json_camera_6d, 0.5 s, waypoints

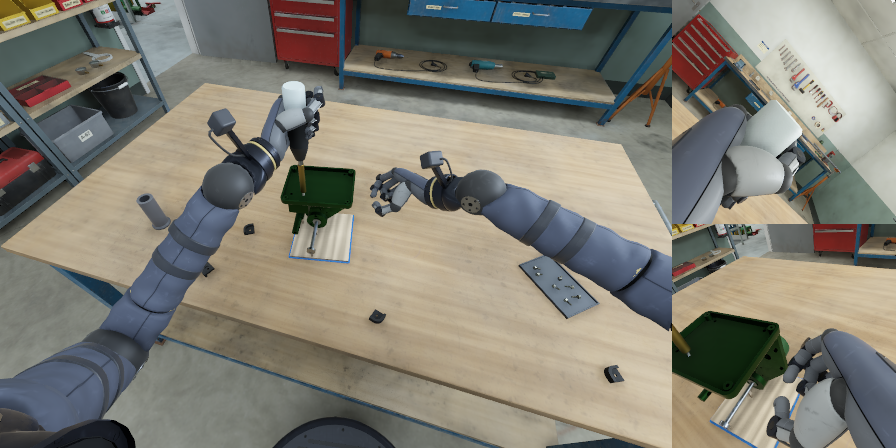R 75 -45 632, -72 47 50, -5 -77 64, 6, tips 17 32 107, 18 63 108, 6 43 74, -10 40 66, -22 39 60. L -9 -203 509, 95 -28 14, 31 82 -47, 0, tips 36 -64 103, 20 -35 74, 6 -33 73, -9 -28 70, -20 -27 69. Base. Head 7 50. Camera 638, 0 -64 -77
{"right": {"position": [0.075, -0.045, 0.632], "rotation": [-0.689, -0.438, -0.578, -0.051, -0.766, 0.641], "gripper": 0.006, "thumb": [0.017, 0.032, 0.107], "index": [0.018, 0.063, 0.108], "middle": [0.006, 0.043, 0.074], "ring": [-0.010, 0.040, 0.066], "little": [-0.022, 0.039, 0.060]}, "left": {"position": [-0.009, -0.203, 0.509], "rotation": [-0.014, -0.492, -0.870, 0.312, 0.825, -0.471], "gripper": 0.000, "thumb": [0.036, -0.064, 0.103], "index": [0.020, -0.035, 0.074], "middle": [0.006, -0.033, 0.073], "ring": [-0.009, -0.028, 0.070], "little": [-0.020, -0.027, 0.069]}, "base": [0.000, 0.000, 0.000], "head": [0.123, 0.873]}

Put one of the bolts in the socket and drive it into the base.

{"right": {"position": [0.076, -0.045, 0.632], "rotation": [-0.689, -0.438, -0.578, -0.051, -0.766, 0.641], "gripper": 0.006, "thumb": [0.017, 0.032, 0.107], "index": [0.018, 0.063, 0.107], "middle": [0.007, 0.044, 0.074], "ring": [-0.010, 0.040, 0.066], "little": [-0.021, 0.039, 0.059]}, "left": {"position": [-0.010, -0.200, 0.507], "rotation": [-0.014, -0.488, -0.873, 0.308, 0.828, -0.468], "gripper": 0.000, "thumb": [0.034, -0.075, 0.096], "index": [0.021, -0.044, 0.051], "middle": [0.005, -0.044, 0.053], "ring": [-0.010, -0.041, 0.046], "little": [-0.022, -0.039, 0.048]}, "base": [0.000, 0.000, 0.000], "head": [0.122, 0.873]}
